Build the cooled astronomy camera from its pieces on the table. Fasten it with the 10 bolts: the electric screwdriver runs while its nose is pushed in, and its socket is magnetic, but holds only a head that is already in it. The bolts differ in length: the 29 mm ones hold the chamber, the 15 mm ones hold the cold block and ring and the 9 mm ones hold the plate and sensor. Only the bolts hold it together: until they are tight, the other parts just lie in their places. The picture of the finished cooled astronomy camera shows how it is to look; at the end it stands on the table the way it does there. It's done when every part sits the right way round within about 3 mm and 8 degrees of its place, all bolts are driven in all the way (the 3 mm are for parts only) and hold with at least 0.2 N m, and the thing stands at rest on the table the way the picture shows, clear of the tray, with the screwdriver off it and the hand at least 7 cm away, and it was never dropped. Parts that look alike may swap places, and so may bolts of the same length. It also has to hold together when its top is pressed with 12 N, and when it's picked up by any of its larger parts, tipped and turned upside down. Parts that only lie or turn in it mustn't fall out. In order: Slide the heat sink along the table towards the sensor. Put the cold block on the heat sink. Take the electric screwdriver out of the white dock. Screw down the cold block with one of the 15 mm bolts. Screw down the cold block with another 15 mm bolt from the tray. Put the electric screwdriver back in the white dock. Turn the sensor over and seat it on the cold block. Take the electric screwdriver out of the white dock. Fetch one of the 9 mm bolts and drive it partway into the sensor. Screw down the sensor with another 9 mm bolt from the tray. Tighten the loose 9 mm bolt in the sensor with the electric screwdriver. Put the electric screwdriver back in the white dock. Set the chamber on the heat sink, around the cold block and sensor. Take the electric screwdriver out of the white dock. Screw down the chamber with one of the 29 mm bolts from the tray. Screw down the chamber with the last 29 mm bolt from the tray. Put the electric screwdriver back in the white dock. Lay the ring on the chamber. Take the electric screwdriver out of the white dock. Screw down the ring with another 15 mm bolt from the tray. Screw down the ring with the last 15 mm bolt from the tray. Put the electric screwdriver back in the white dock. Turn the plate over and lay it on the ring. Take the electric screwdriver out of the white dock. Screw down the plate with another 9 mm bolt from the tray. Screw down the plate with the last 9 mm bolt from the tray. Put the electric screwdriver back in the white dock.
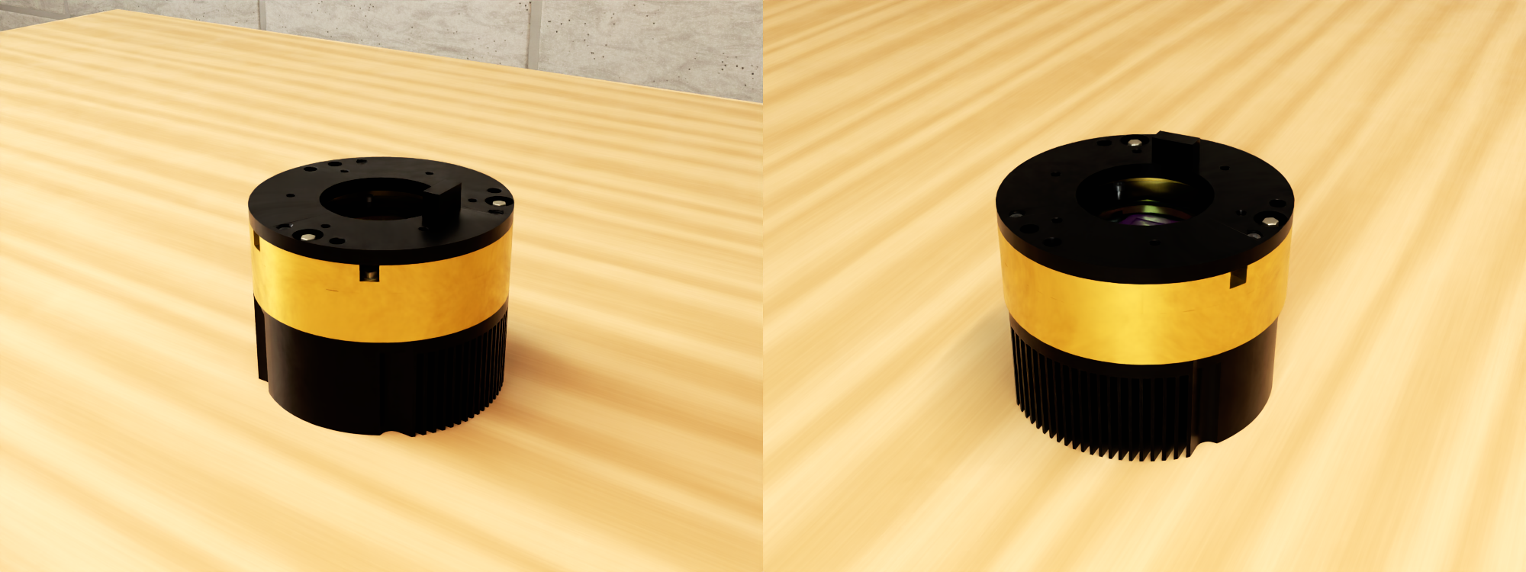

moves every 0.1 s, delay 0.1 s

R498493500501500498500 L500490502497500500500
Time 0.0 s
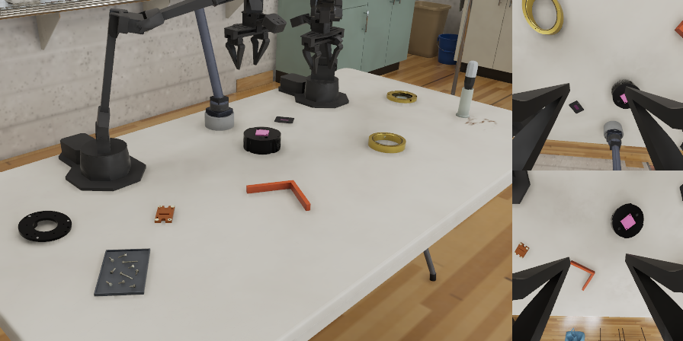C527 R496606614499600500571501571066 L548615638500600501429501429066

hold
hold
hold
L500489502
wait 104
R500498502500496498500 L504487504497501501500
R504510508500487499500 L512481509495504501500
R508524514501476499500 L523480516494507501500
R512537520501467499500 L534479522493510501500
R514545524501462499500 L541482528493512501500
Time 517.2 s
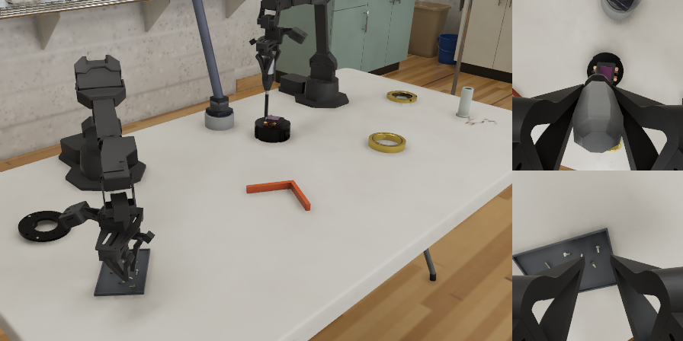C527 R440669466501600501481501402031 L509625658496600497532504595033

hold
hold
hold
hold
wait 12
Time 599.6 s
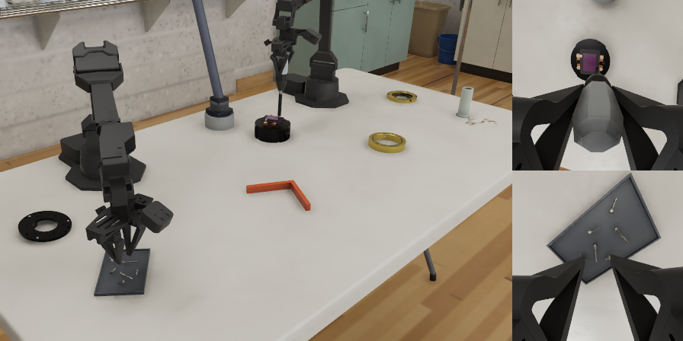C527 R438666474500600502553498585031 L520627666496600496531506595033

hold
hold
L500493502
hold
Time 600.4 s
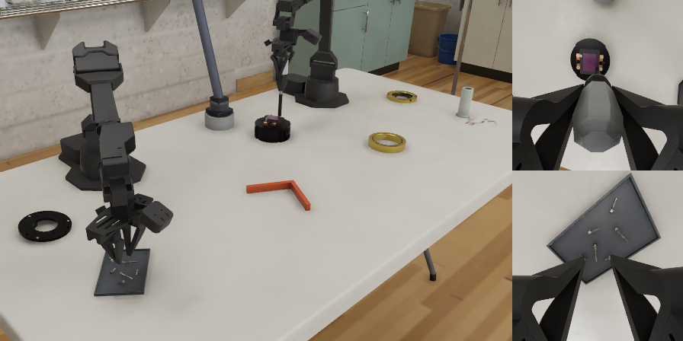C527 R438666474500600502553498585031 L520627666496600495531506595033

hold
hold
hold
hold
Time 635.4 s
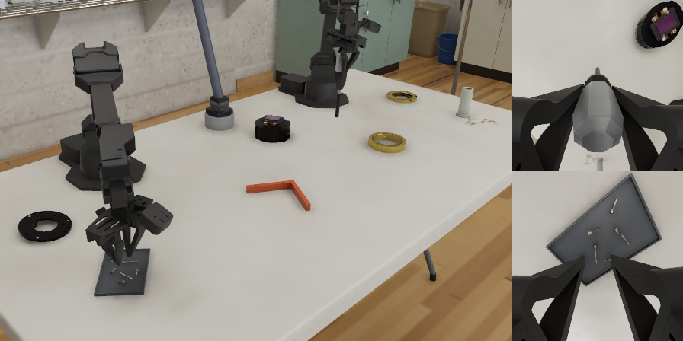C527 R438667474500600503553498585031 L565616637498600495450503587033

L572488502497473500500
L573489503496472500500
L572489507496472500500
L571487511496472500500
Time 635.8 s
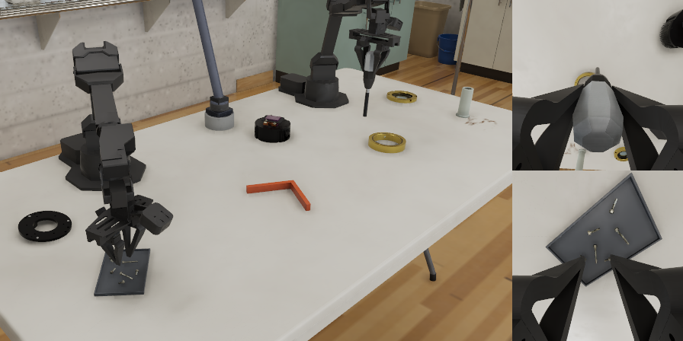C527 R438667474500600503553498585031 L586615637499600494428504569033

L570486515497473500500
L569486518497473500500
L569486521497473499500
R501491497498500499500 L569485525497473499500
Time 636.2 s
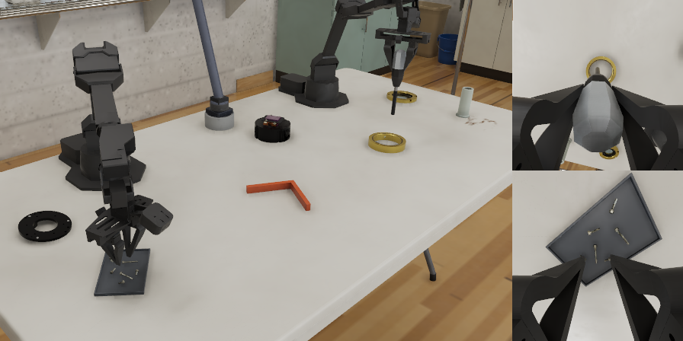C527 R438667474500600503553498585031 L608614641500600492411504545033

L568486529497473499500
L567487532497473499500
L563488535497473499500
L558489536497475499500
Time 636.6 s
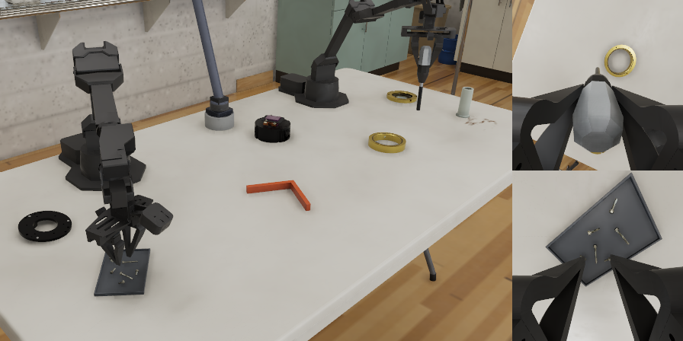C527 R438667474500600503553498585031 L629612649502600492402504517033

L555489538497475498500
L554490540497475498500
L554490544497474498500
L555489548496473498500
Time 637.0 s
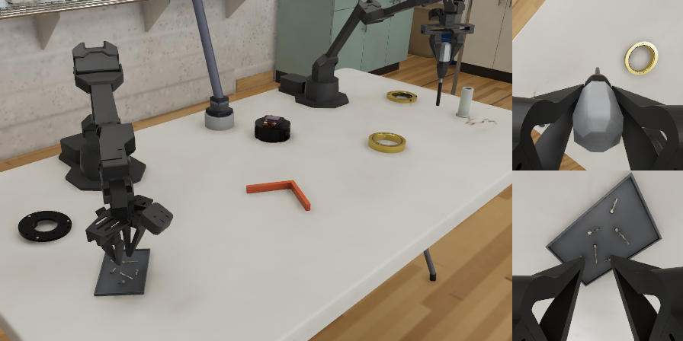C527 R438667474500600503553498585031 L646612660505600492401504490033

L554488552496473498500
L552488554497473498500
L549488555497474498500
L547488557497474498500
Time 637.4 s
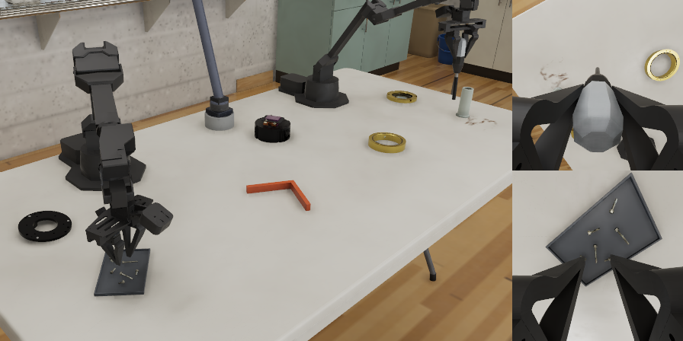C527 R438667474500600503553498585031 L663612675507599492408503462033

L544487558497475498500
L541487558497476498500
L535487559498476498500
L531488560498476498500
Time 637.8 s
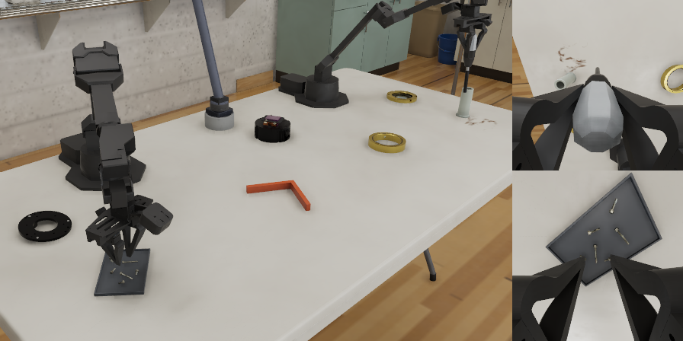C527 R438667474500600503553498585031 L677611692509599493422503438033

L527487560498477497500
L525486557498478497500
L519487548498482497500
L512492536498487498500
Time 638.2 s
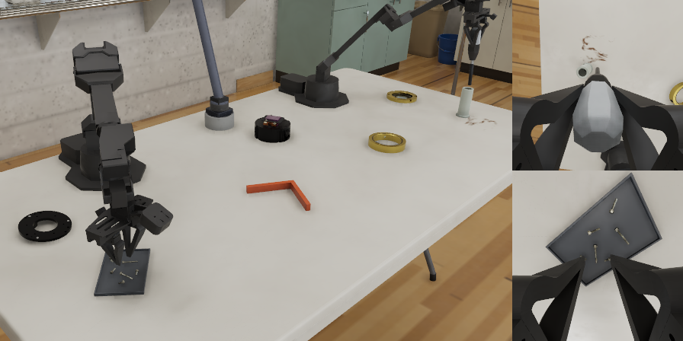C527 R438667474500600503553498585031 L686609710512599494439502421033

L506493522499492498500
hold
hold
hold
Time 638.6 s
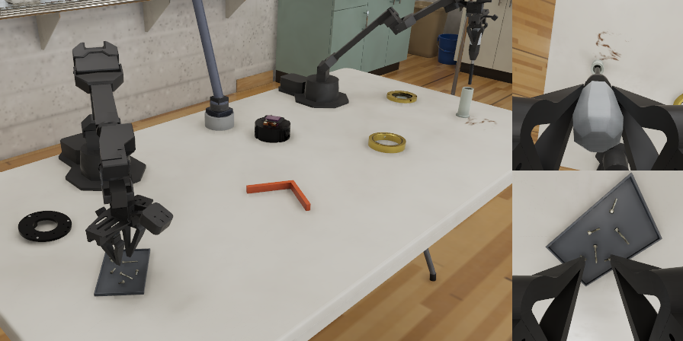C527 R438667474500600503553498585031 L690613719509599496449501414033

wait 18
L497482503499500496500
L497488503499500498500
L497493503500500500500
L498498503
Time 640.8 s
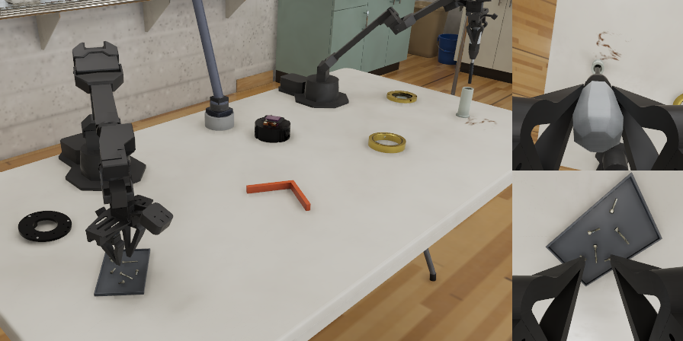C527 R438667474500600503553498585031 L690612719510599496449501414033

L498498502500500500500
hold
hold
hold
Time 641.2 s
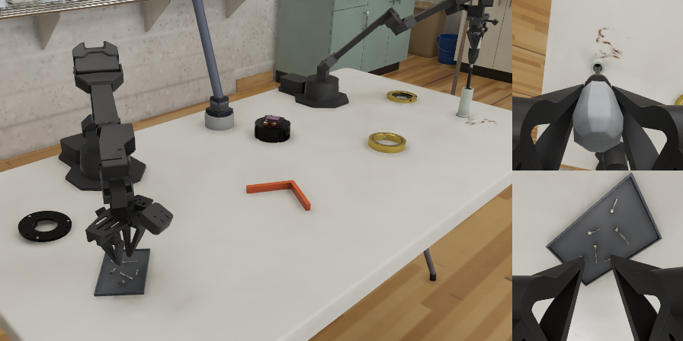C527 R438667474500600503553498585031 L690617719505600497449500414033

hold
hold
hold
hold
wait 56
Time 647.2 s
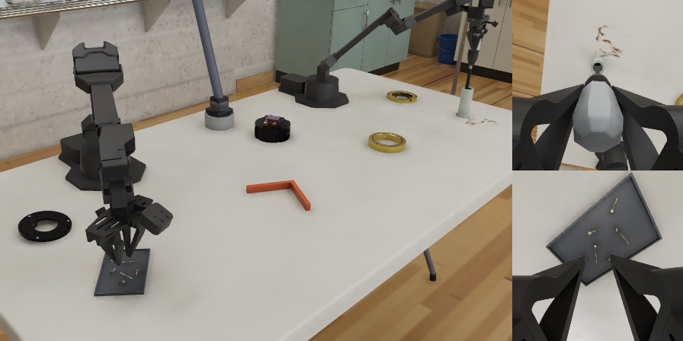C527 R438667474500600503553498585031 L690617719504600497449500414033

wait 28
L496473502498500493500
L494465502497500491500
L493460502497500489500
L490459501496501488500
L489463500496501488500
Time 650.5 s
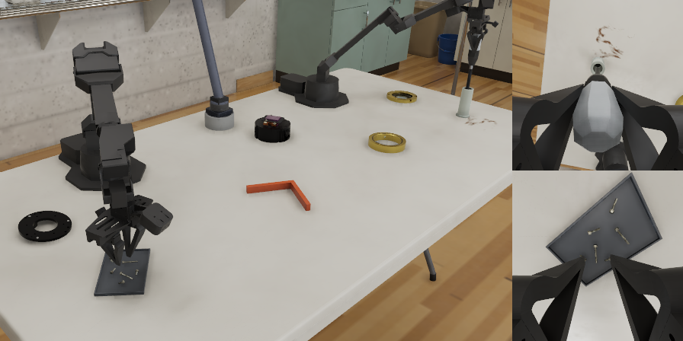C527 R438667474500600503553498585031 L691617719506600497449500414033

L490467500497501489500
hold
L491472500
hold
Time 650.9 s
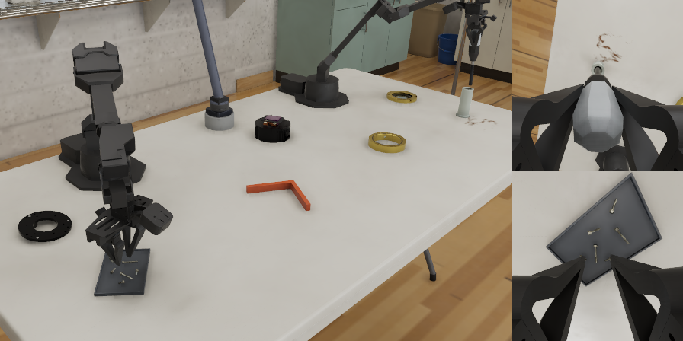C527 R438667474500600503553498585031 L690615719511599495449501414033

hold
hold
hold
hold
hold
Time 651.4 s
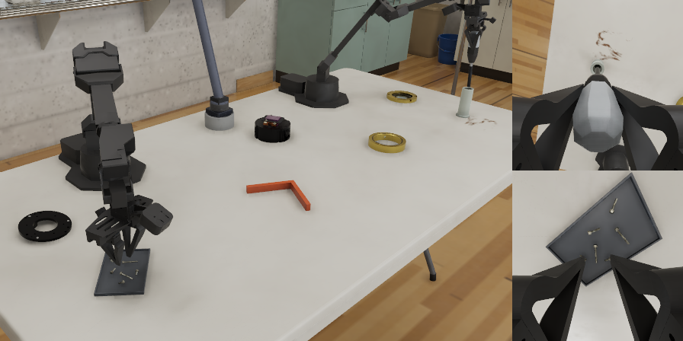C527 R438667474500600503553498585031 L689615719510599495449501414033

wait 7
L494473501
L496484499499501495500
L498498498499501498500
L500506499500500499500
L502510500500500500500
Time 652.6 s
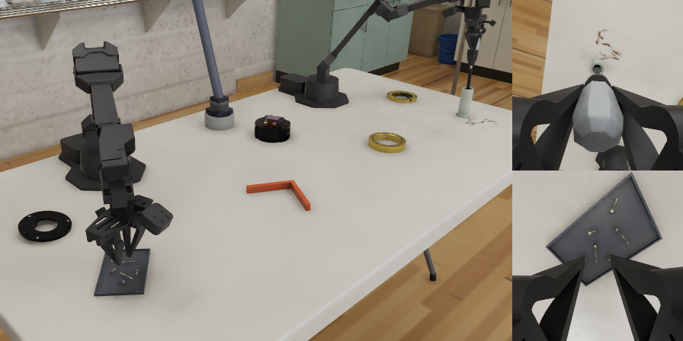C527 R438667474500600503553498585031 L689618718509599496449501414033

L503513500500500500500
L504517500500500500500
L505523500500500501500
L505524500500500501500
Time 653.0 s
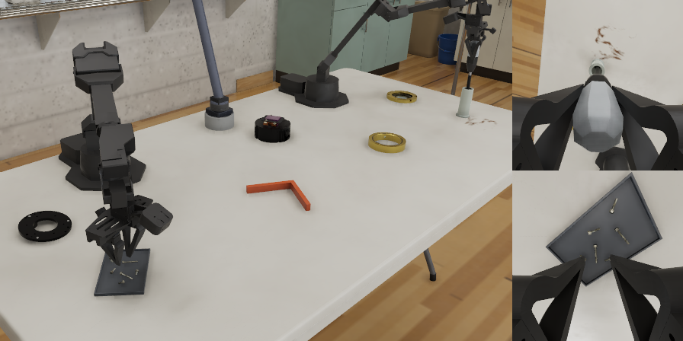C527 R438667474500600503553498585031 L690625718507600496449500414033

L503514500499500499500
L501502500499500496500
L500494501498500495500
L499489501
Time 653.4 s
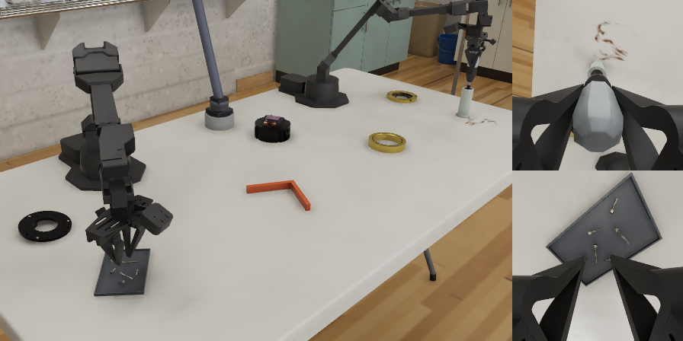C527 R438667474500600503553498585031 L691633718505600497449500414033

hold
hold
hold
hold
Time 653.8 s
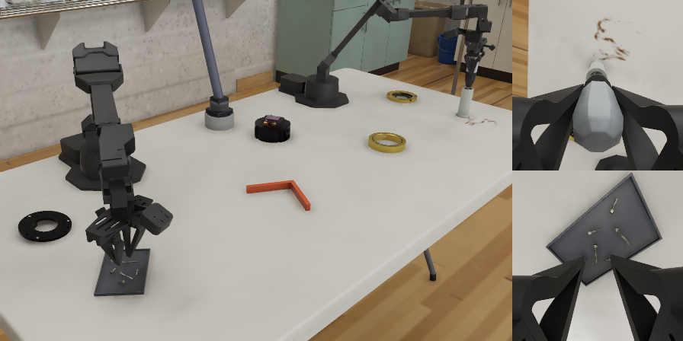C527 R438667474500600503553498585031 L691637718504600497449499414033

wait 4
L499471501
L500473501
L500475501
L500475501
L499474501
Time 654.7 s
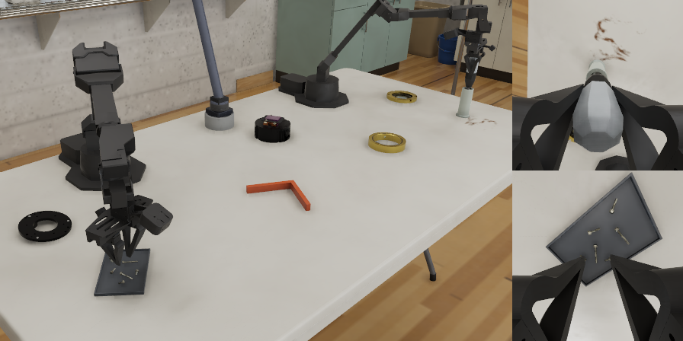C527 R438667474500600503553498585031 L691638718504600497449499414033

hold
hold
hold
hold
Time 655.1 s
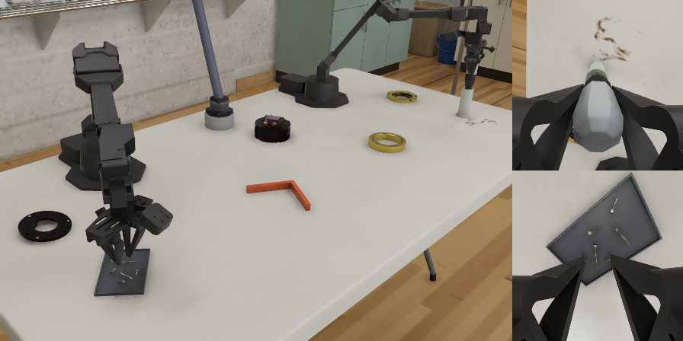C527 R438667474500600503553498585031 L691639718504600497449499414033

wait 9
L500471501
L500474502
L500477502
L500479502
L499477501
L499474501
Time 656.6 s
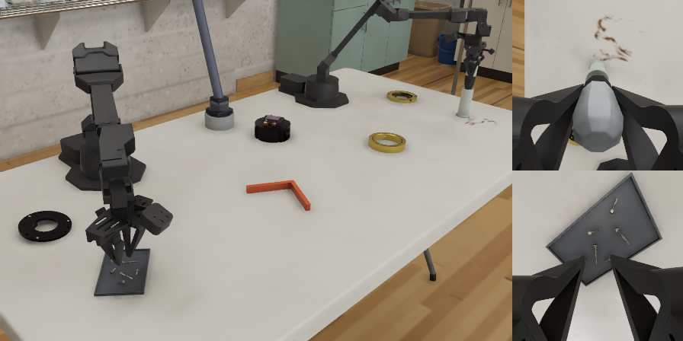C527 R437667474500600503553498585031 L692641718504600497449499414033

hold
hold
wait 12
L500471500498500493527
hold
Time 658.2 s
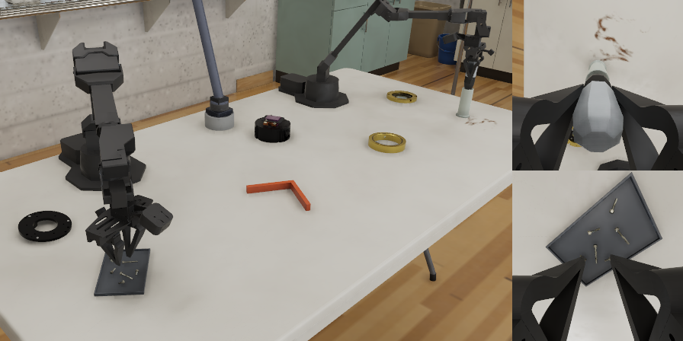C527 R437667474500600503553498585031 L691641718504600497449499414033

hold
hold
hold
hold
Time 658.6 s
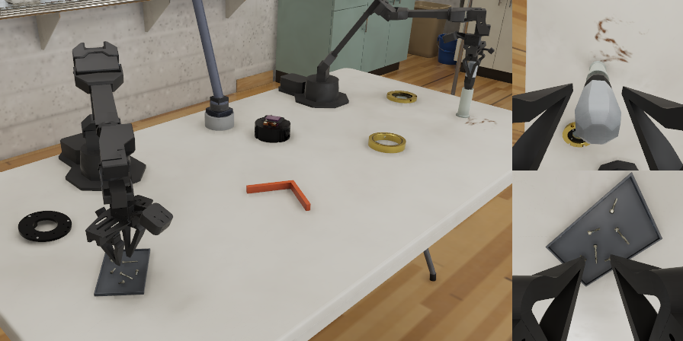C527 R437667474500600503553498585031 L692640718505600497449500414060

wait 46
L499476501
L495472504499500496500
L489467508
L481459512499500497500
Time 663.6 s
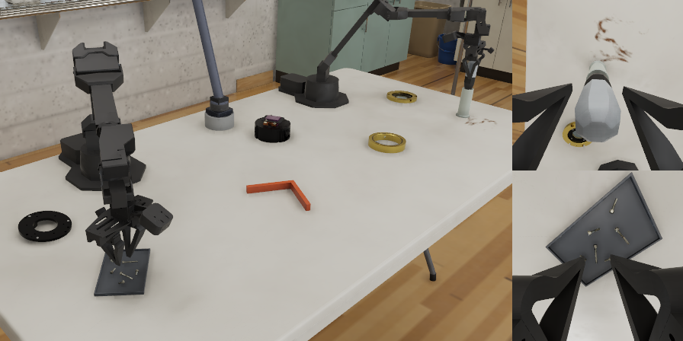C527 R437667474500600503553497585031 L691640718505600497449500414060

L475451515499500497500
L469448516500500498500
L463449515500501497506
L461455505499503497500
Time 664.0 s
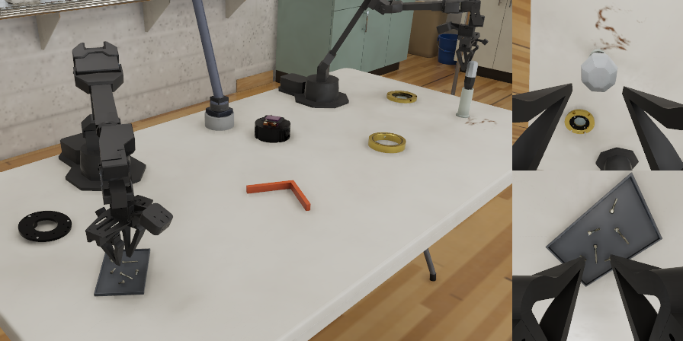C527 R437667474500600503553497585031 L684632722503600497449499414060

L461462492499505496500
L463473473498507496500
L464483456498510496500
L466491445498511496500
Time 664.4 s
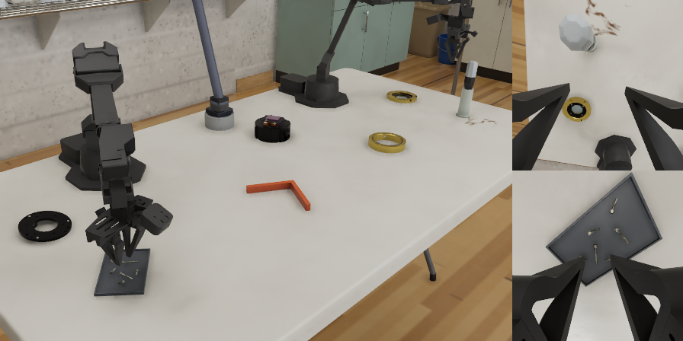C527 R437667474500600503553497585031 L674626719502600498445499417066

L467497439498512496500
L464499437497513496500
L461499438497513496500
L455498439497514496500
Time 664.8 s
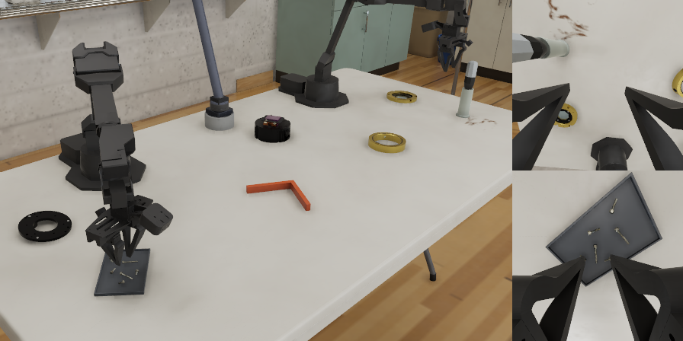C527 R437667474500600503553497585031 L664631701502600497435499424066

L451498439497514496500
L448498441497514496500
L448499444496514496500
L446500448496513496500
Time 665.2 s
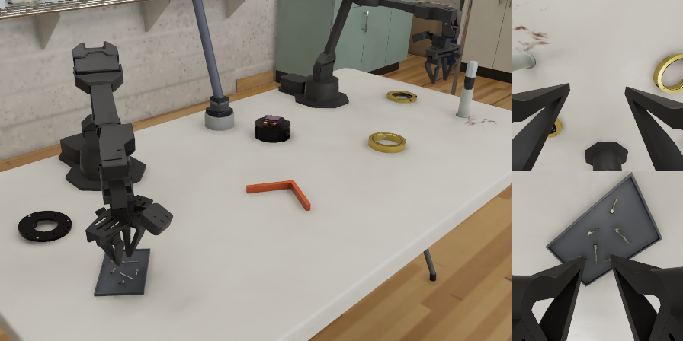C527 R437667474500600503553497585031 L650635682501600497424499435066

L443500451496513497500
L440500455496513497500
L439499459496513497500
L438500464496513497500
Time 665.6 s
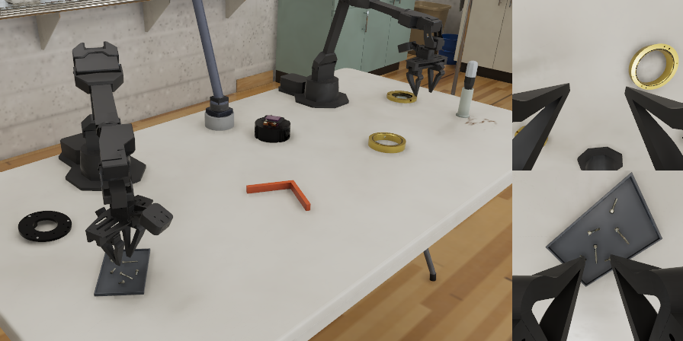C527 R437667474500600503553497585031 L633641667501600497416499446066

L437501468496513498500
L439500472495512498500
L443498475495511498500
L453494481495509498500
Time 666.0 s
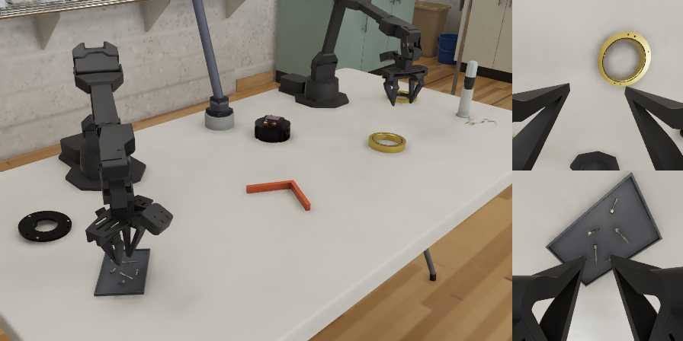C527 R437667474500600503553497585031 L614646657500600497410499457066

L465491487495507498500
L478488492
hold
L495484497496501499500
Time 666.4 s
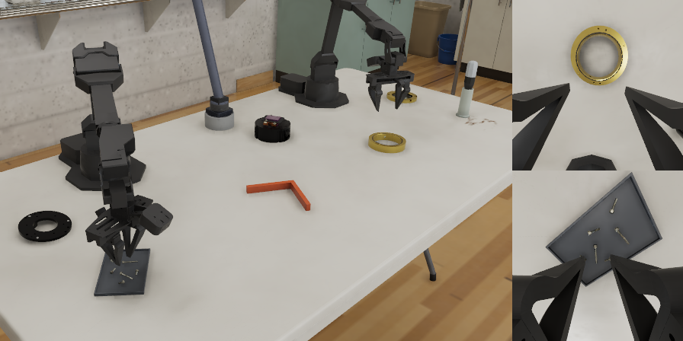C527 R437667474500600503553497585031 L603649653500600496407499464066

hold
L499483499
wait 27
L501485499496494499484
L503488501496484499500
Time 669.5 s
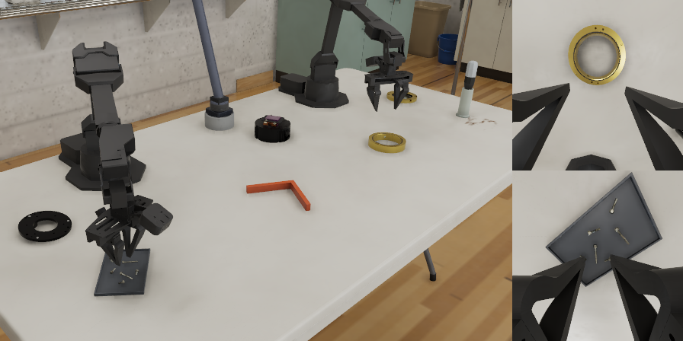C527 R437667474500600503553497585031 L603649653500600496407499464066

L505493503496471500500
L507498505496461500500
L509500506496455501500
L509502507496451501500
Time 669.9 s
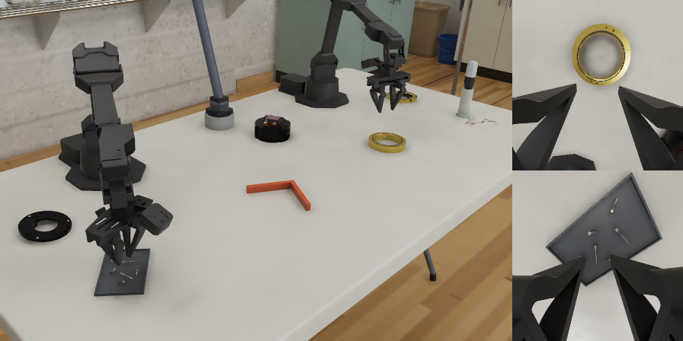C527 R437667474500600503553497585031 L603651654500600496419498442050

L509507507497450501500
L507516508498450501500
L506521507499456501500
L505523507500466501500
